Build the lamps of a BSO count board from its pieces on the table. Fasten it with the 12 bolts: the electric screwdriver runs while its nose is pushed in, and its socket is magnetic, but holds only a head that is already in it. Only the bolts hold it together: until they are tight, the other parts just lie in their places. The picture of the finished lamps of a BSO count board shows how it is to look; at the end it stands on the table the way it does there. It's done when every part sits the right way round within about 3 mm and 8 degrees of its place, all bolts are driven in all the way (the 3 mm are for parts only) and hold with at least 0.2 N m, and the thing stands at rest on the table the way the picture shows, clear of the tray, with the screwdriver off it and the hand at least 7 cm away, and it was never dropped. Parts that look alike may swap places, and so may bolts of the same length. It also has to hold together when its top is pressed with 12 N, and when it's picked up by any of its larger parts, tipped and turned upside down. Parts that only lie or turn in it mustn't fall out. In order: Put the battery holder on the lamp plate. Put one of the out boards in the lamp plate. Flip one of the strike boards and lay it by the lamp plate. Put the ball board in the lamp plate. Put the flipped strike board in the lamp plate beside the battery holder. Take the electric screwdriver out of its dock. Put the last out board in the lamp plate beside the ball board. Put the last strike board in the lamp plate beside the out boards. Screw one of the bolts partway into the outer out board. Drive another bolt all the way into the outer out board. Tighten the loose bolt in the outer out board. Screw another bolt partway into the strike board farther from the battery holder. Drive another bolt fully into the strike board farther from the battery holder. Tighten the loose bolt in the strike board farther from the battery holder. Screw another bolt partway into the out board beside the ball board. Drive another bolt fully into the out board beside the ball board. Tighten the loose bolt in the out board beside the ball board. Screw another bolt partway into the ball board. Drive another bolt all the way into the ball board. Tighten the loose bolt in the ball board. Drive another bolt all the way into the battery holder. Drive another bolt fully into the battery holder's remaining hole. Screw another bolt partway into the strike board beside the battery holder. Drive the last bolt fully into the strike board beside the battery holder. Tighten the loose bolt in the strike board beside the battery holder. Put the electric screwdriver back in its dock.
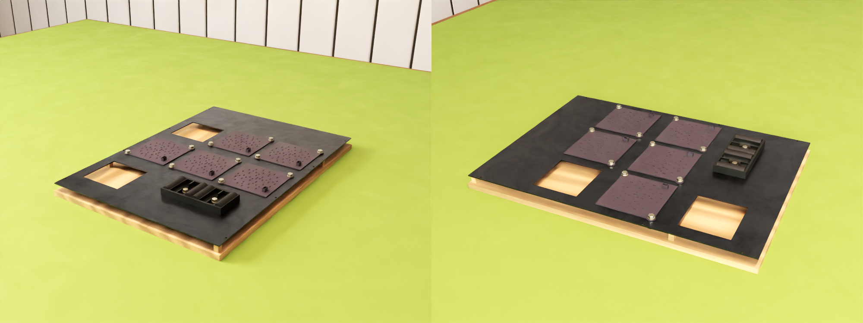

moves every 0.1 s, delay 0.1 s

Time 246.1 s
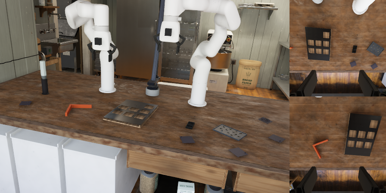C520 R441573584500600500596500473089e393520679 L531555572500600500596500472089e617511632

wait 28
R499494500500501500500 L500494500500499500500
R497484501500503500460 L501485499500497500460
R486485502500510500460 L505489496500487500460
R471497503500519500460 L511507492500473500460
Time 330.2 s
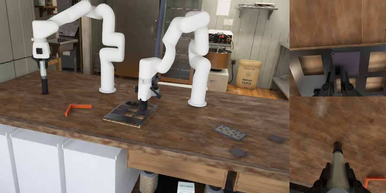C520 R333601645500600500599500510034e424510692 L502642585500600500458500409012e571512624

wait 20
L500499500
L501491498
L503482495500500500505
L508477485500501500500
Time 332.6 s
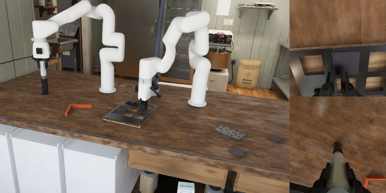C520 R333601645500600500599500510034e424510692 L503639584500600500458500409012e574511624

L515480475500503499500
L521484464500503500500
L524489458501505500496
L528493454501506500500
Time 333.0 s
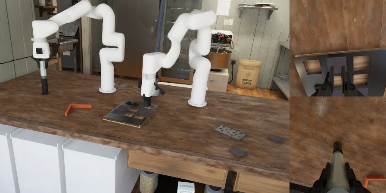C520 R333601645500600500599500510034e424510692 L510631573500600500454500411017e579510623

L529495454500507500500
L530497456500508499507
L530496456500509500500
L532497457500511500500
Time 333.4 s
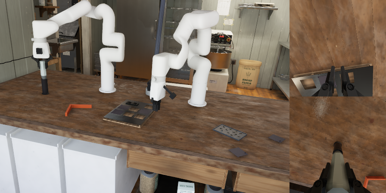C520 R333601645500600500599500510034e424510692 L522629552500600501444501417014e579510619

L533499458499512500500
L533499457499514500500
L535500458500515500500
L535500460500517500500e491506485
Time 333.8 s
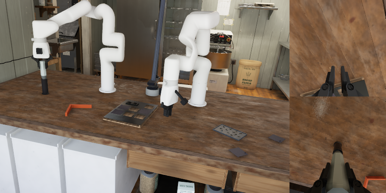C520 R333601645500600500599500510034e424510692 L537628534500600500429500429014e577512613

L535501463500518500500
L533500466499518500500
L533500469499518500500
L530500473500518500500
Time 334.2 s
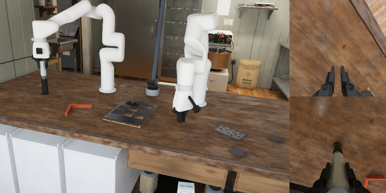C520 R333601645500600500599500510034e424510692 L552628518500600500413500451014e575515606

L530499475500519500500
L529499477500519500500
L528499478499518500500
L526499480499518500500
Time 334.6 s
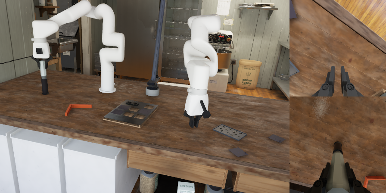C520 R333601645500600500599500510034e424510692 L565628507500600501403500477014e576518599

L527499480500518500500
L525500483500518500500
L525499484500518500500
L526498484500519500500
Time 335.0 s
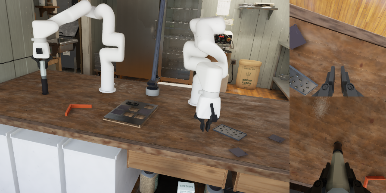C520 R333601645500600500599500510034e424510692 L576628499500600501400500505014e579520594

L525498485500519500500
L524499487500518500500
L524498488499518500500
L523499489499518500500
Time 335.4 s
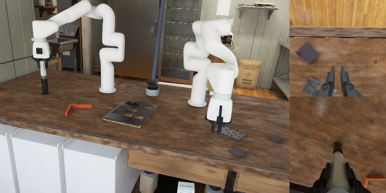C520 R333601645500600500599500510034e424510692 L587627493500600501405500533014e582523589

L523498488500518500500
L522499489500518500500
L521499491500518500500
L522499491500518500500
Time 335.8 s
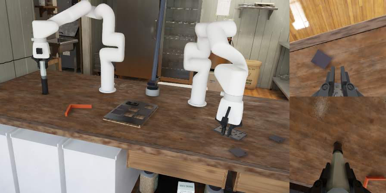C520 R333601645500600500599500510034e424510692 L597627488500600500418500558014e586525585

L522499491500518500500
L521499492500519500500
L521499493500518500500
L521502493500518500500
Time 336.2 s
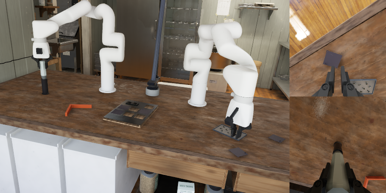C520 R333601645500600500599500510034e424510692 L606626485501600501438500578014e591527582

L521504493500518500500
L517510494500514500500
L511515495500510501500
L506515498500506501500
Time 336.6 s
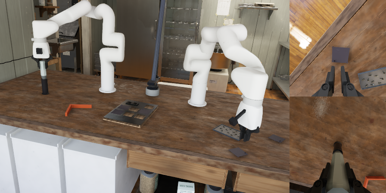C520 R333601645500600500599500510034e424510692 L614629482500600501458500591014e594531578

L504509500499502500500
L500504499
hold
hold
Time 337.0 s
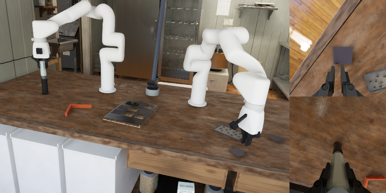C520 R333601645500600500599500510034e424510692 L615633481500600500461500592014e595532578

hold
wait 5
L500505500
L500512499
L500518499
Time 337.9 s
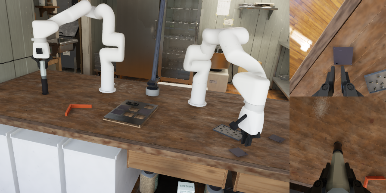C520 R333601645500600500599500510034e424510692 L615634481500600500461500592014e595533577

L500517498500499500500
L500514499
L499512500
L500510500
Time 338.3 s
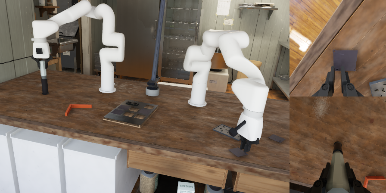C520 R333601645500600500599500510034e424510692 L615641481500600500460500592014e595535575

L500507499
L500503499
hold
hold
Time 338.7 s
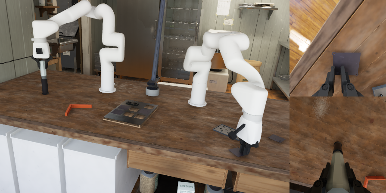C520 R333601645500600500599500510034e424510692 L615644480500600500460500592014e595536574

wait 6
L500500500500500500497
hold
L500500500500500500495
hold
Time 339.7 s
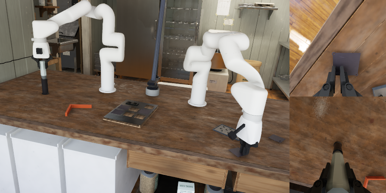C520 R333601645500600500599500510034e424510692 L615644480500600500460500592007e595536574

hold
L500501500
L500502500
L500503500
hold
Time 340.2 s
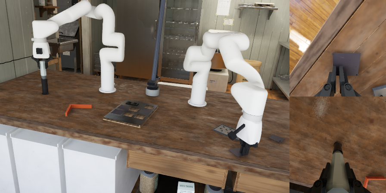C520 R333601645500600500599500510034e424510692 L615644480500600500460500592008e595536574

L500502500500500500492
hold
hold
hold
hold
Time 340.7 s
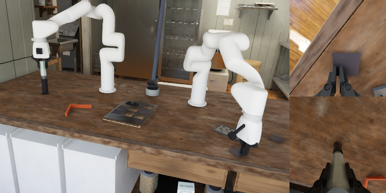C520 R333601645500600500599500510034e424510692 L615644480500600500460500592005e595537574

hold
hold
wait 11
L499500501
L498492502500499500500
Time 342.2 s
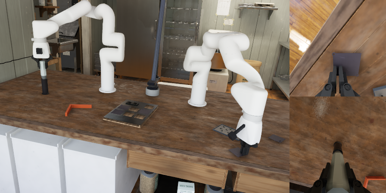C520 R333601645500600500599500510034e424510692 L615644480500600500460500592005e595536574

L495482504500498500500e493490508
L488474509500494500500
L478476518501489500500
L472484525501485499500
